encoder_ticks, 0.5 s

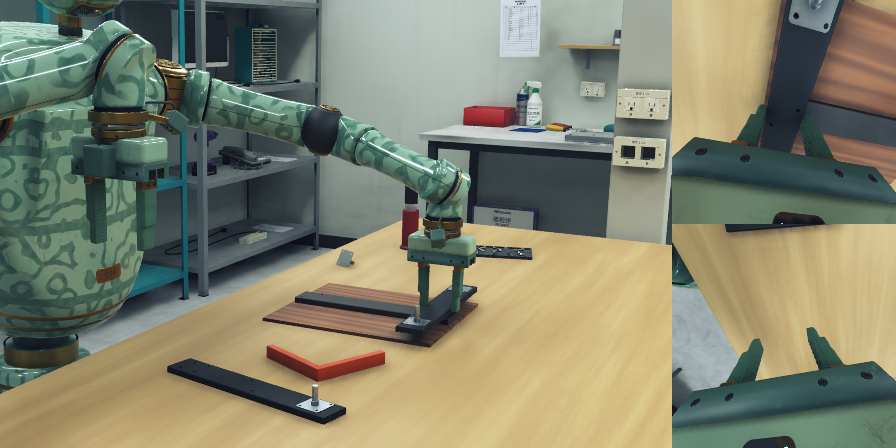R joints 98 65 -72 116 144 -131 12, 439 -311 257, 0 0 -100, 100 -4 0, 62. L joints 85 36 -90 57 111 -90 139, 616 331 38, 0 0 -100, -100 -2 0, 47. Torso joints 272. Base. Camera 1165 -1198 502, -43 88 -20, 89 45 2
3160,2782,1224,3364,3683,553,2182,62,3014,2463,1028,2693,3313,1019,3628,47,272,0,0,2048

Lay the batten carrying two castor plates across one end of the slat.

3159,2783,1224,3364,3683,553,2182,62,3011,2458,1028,2687,3309,1023,3625,37,273,0,0,2048
